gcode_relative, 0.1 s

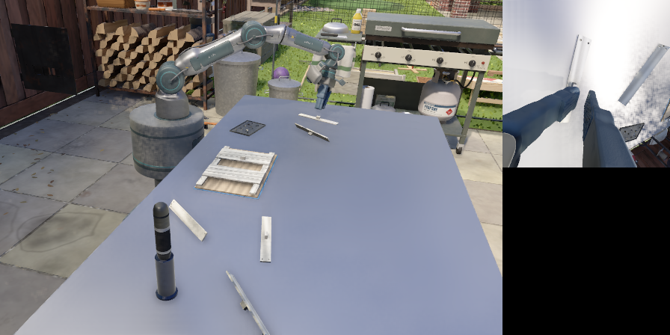R 683 165 63, -13 -37 -92, -31 -87 39, 13. Base. Camera 833 -1678 668, -21 86 -45, 97 26 4

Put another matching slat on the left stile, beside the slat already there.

G91 G1 X-0.1 Y0.9 Z-7.3
